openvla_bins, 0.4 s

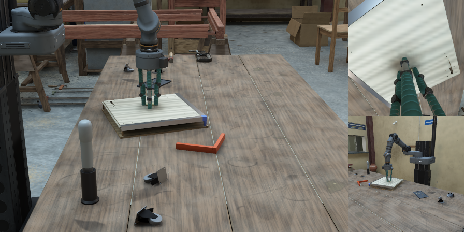R -90 -49 1946, 0 94 34, -86 17 -48, 38. Base. Camera 649, -1 -94 -33

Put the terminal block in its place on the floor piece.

128 111 122 128 128 128 59 128 128 128
